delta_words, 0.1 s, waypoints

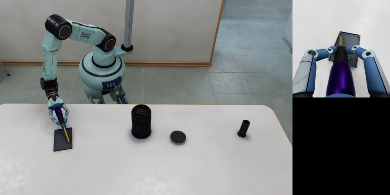R -449 1046 966, 41 45 -79, -87 44 -20, 22, tips 0 -20 145, 16 10 146, -15 10 145. Base. Camera 1109, 1 66 75, 100 -1 0

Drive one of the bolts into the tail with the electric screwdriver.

R right 8 down 6 near 6 tipaway 1 close 1t502529482i463475464m534482472 B500500500
